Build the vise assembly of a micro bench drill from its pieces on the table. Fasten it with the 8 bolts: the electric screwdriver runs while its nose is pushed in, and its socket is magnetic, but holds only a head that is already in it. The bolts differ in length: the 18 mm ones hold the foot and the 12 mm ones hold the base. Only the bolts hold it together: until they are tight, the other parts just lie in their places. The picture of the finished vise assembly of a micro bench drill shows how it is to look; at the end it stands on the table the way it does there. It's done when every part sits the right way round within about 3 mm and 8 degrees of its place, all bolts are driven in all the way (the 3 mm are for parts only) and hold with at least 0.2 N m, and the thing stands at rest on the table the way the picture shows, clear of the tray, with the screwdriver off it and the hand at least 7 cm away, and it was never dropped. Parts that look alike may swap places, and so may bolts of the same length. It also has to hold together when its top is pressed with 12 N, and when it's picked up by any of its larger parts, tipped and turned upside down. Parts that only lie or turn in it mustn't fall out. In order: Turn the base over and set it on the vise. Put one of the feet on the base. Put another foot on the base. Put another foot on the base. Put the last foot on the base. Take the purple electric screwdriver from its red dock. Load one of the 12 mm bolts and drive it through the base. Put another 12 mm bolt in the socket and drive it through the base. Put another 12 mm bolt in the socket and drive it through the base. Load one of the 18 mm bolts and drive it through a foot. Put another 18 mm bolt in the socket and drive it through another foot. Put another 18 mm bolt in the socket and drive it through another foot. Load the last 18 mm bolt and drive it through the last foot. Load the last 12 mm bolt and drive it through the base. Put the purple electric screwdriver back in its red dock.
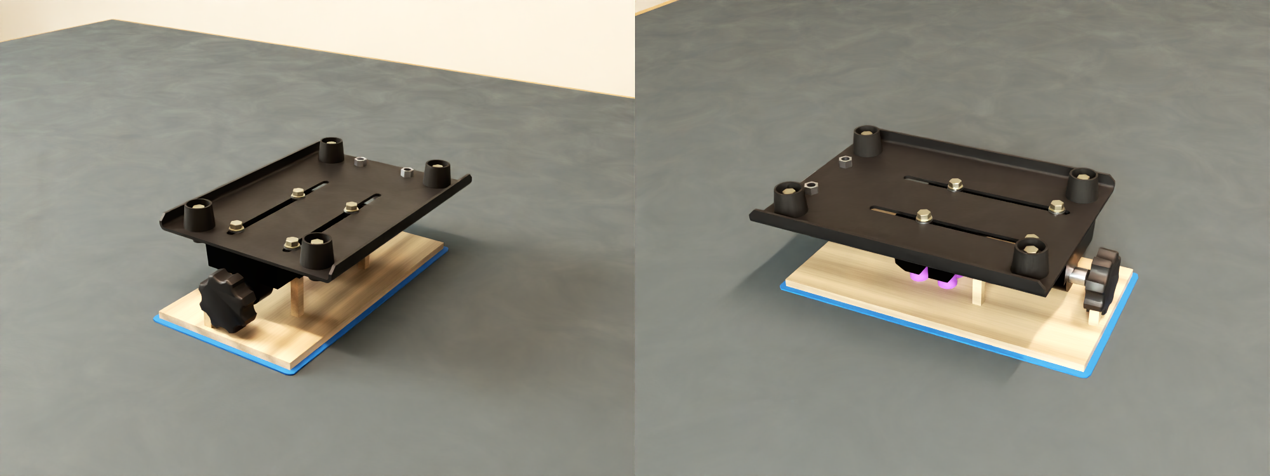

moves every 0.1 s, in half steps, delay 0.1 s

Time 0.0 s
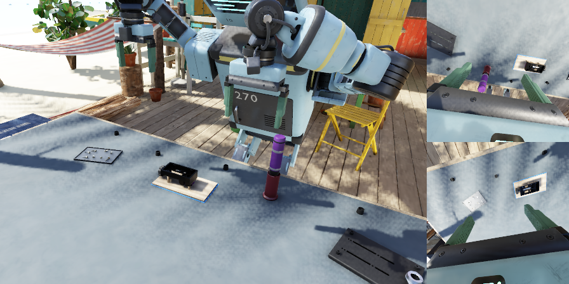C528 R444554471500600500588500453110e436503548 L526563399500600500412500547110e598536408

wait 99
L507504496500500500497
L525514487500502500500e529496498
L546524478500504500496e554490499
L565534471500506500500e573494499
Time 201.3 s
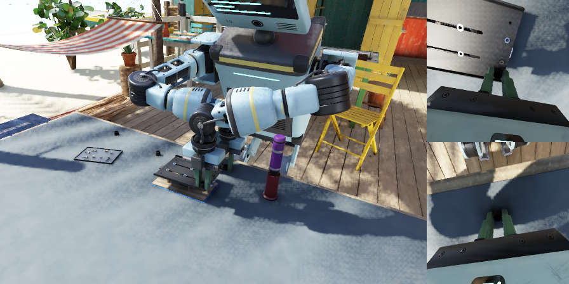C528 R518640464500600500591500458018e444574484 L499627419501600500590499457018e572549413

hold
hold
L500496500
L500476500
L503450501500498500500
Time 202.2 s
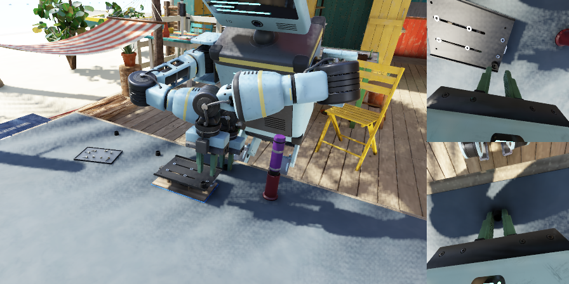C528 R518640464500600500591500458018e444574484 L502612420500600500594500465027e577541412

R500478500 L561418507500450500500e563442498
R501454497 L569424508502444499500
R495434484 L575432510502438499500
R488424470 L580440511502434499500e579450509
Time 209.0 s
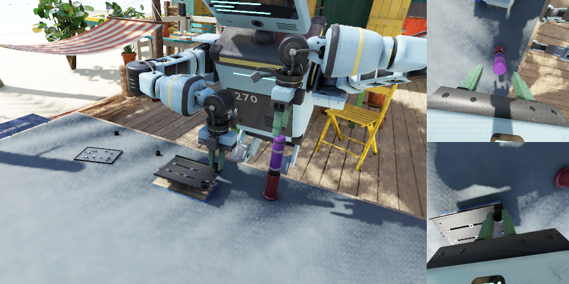C528 R508624440500600500591500458018e444564482 L551582427500600500547500588064e627527412

R500510500
R500510500
R500508500
R500506500
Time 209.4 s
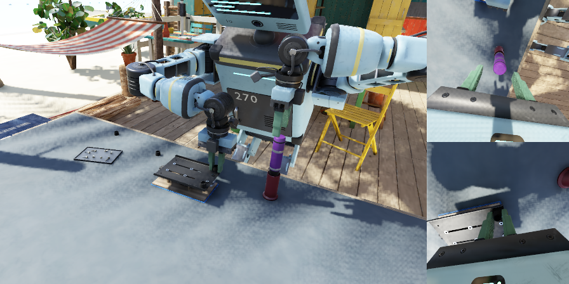C528 R508626440500600500591500458018e444565483 L551582427500600500547500588064e627527412

R499506498
hold
hold
hold
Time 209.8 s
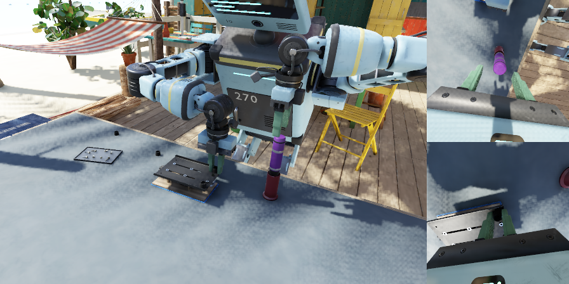C528 R508627440500600500591500458018e444566483 L551582427500600500547500588064e627527412

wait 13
R500500500500500500515
R500500500500500500509
hold
hold
hold
R500484500
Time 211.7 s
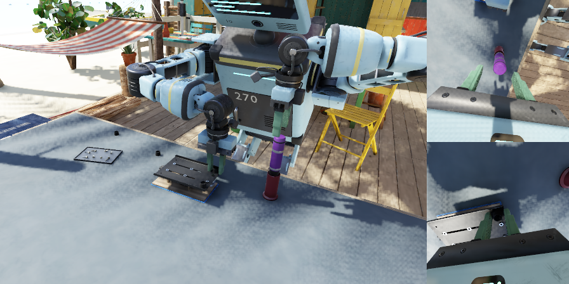C528 R508627440500600500591500458027e444566483 L551582427500600500547500588064e627527412

R499464503
R485456514e482470513
R462460529500500500504
R442478543
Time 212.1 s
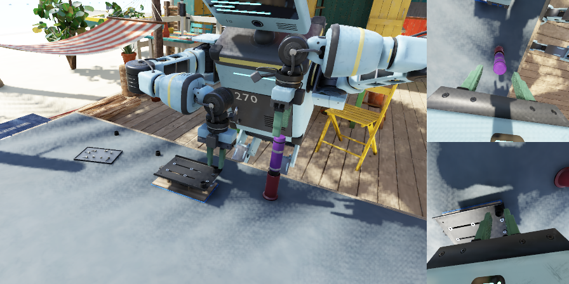C528 R507621441500600500591500458027e442562484 L551582426500600500547500588064e627527412

R430500554
R425512557
R427514557e443500578
R427514557
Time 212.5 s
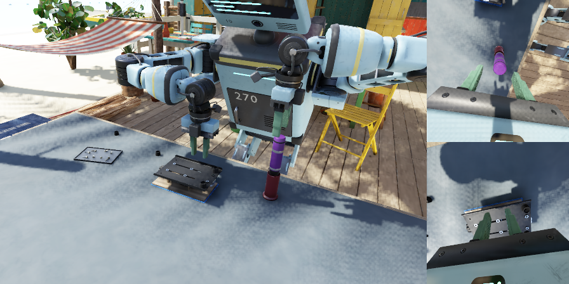C528 R492619452500600499591500458031e430561498 L551582427500600500547500588064e627527412

R427514557
R426514559 L500500500
R426514559500502500504
R426514559
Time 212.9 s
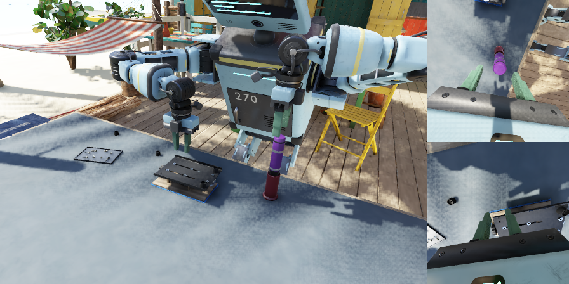C528 R476622465500600499591500458031e419562517 L551582427500600500547500588064e627527412

R427514557e479496598
R431512555
R433510552
R448522542
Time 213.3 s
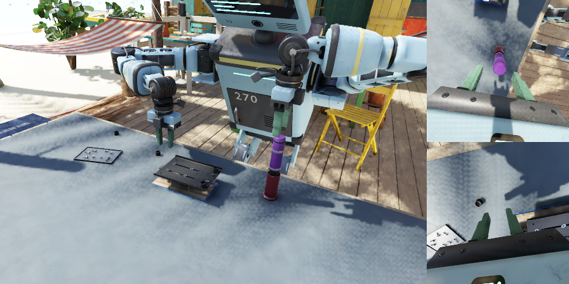C528 R460625477500600499590499457035e414562539 L551582427500600500547500588064e627527412

R468536527501500502503
R484540512
R495534503500500500496
R498522501
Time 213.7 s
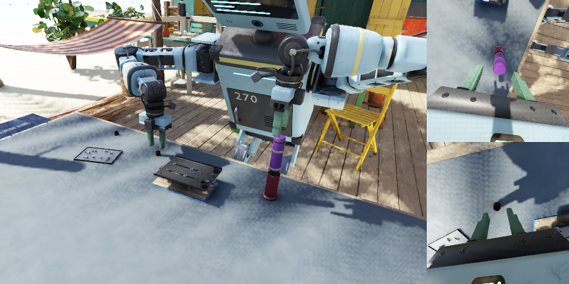C528 R452632484500600499590500457038e414564550 L551582427500600500547500588064e627527412

L500500500
hold
hold
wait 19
R500500500500500500503
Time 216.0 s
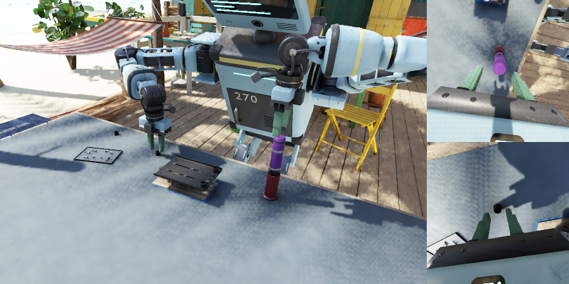C528 R452634484500600499590500457034e414565550 L551582426500600500547500588064e627527412

R501504502
R502508503500500500496
R503510505500500500495
R503510505
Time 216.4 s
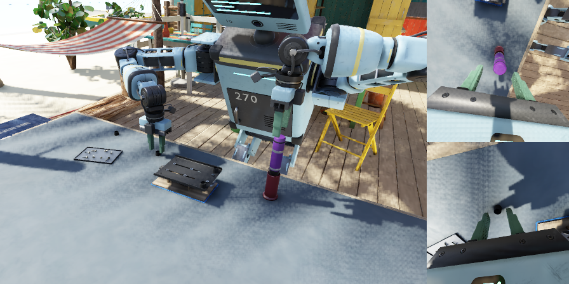C528 R452635485500600499590500457033e414566550 L551582426500600500547500588064e627527412

R502510503
R501510502
R500512500
R500512500
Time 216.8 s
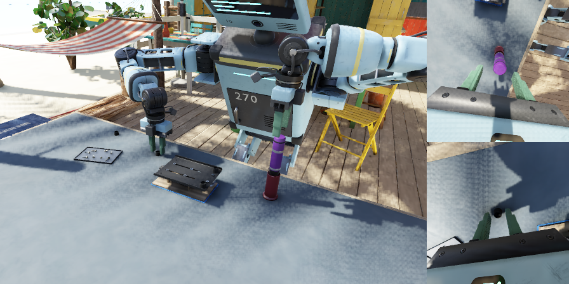C528 R453637485500600499590500457032e414566551 L551582426500600500547500588064e627527412

R500510500
R500506500
R500504500
R500504500
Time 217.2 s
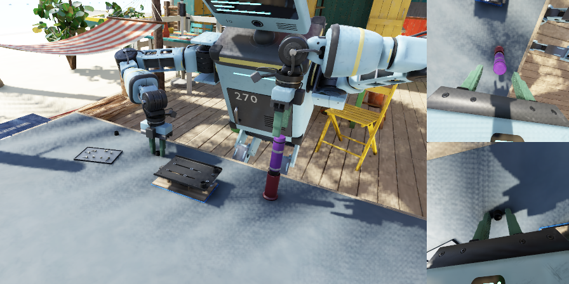C528 R453639485500600499590500457032e414567550 L551582426500600500547500588064e627527412

R500506500
hold
R500500500
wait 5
R500500500500500500496
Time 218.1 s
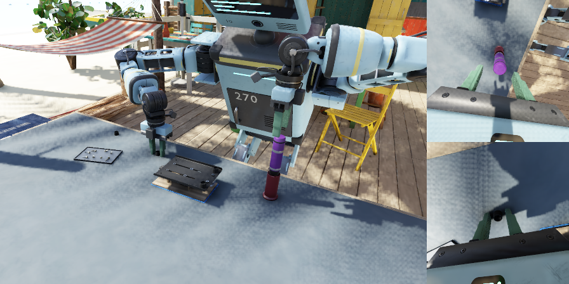C528 R453640485500600499590500457032e414567550 L551582426500600500547500588064e627527412

hold
R502500499500500500496
hold
R500500500500500500496
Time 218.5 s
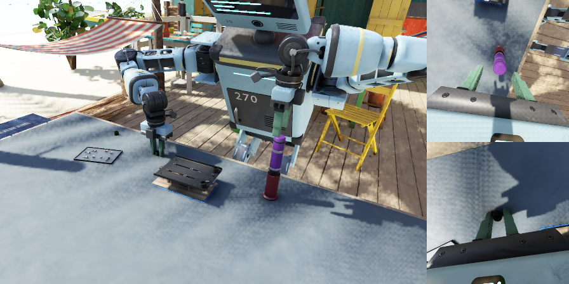C528 R453640485500600499590500457024e414568550 L551582426500600500547500588064e627527412

hold
R500500500500500500496
hold
R500500500500500500496
R500500500500500500505
hold
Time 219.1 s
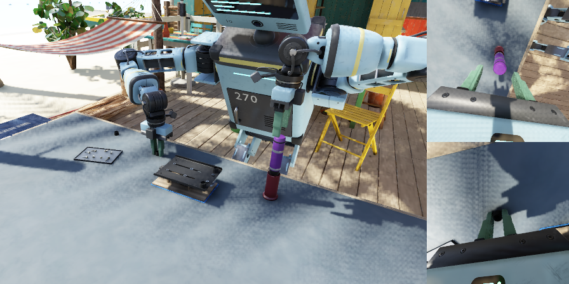C528 R453640485500600499590500457018e414568550 L551582426500600500547500588064e627527412

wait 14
R500500500500500500490
R500484500
R500460500
R504440483
R510432460
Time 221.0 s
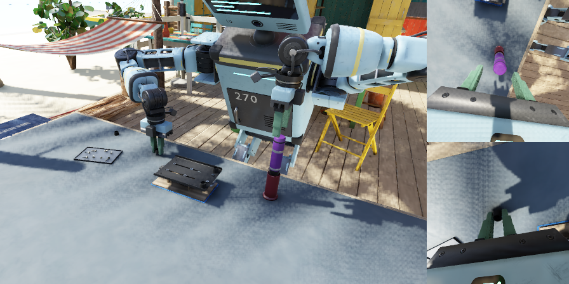C528 R453636485500600499590500457018e414566551 L551582426500600500547500588064e627527412

R515432441
R518436427
R520450419e510478411
R520468412
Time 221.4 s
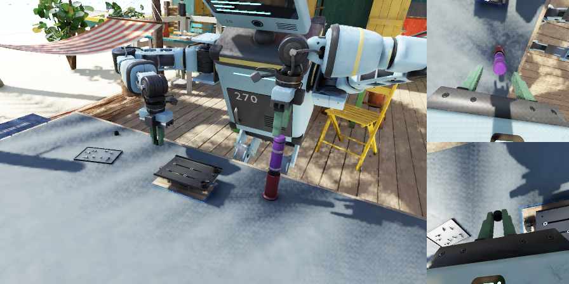C528 R456621473500600499590500457018e414562539 L551582426500600500547500588064e627527412

R521482406
R522494403500498500500
R520498405
R519500410e534496419
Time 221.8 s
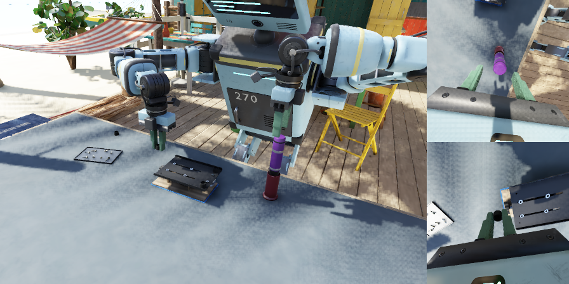C528 R460617453500600500591500457018e419560518 L551582426500600500547500588064e627527412

R517508426
R514520447
R507528470
R503534489
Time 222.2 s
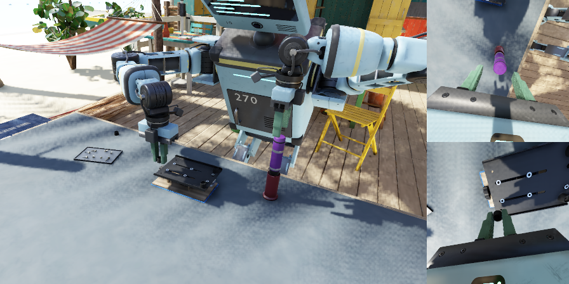C528 R464618437500600500591500458018e426561503 L551582426500600500547501588064e627528412

R499524498
hold
hold
hold
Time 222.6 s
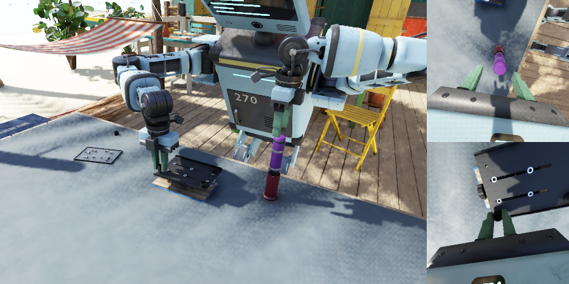C528 R465623435500600500591500458018e426563502 L551582426500600500547500588064e627528412

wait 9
R500502500
R500506500
R500510500
R502510499
R500510500
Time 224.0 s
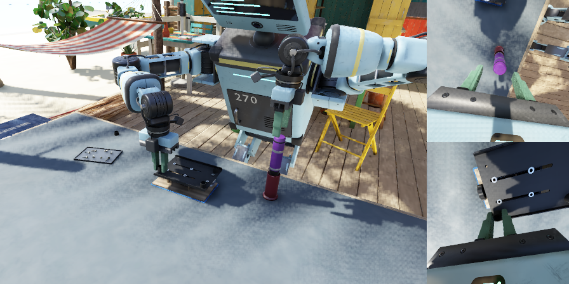C528 R465624435500600500591500458018e426564502 L551582426500600500547500588064e627528412

R500508500
R500506500
R500506500
R500506500
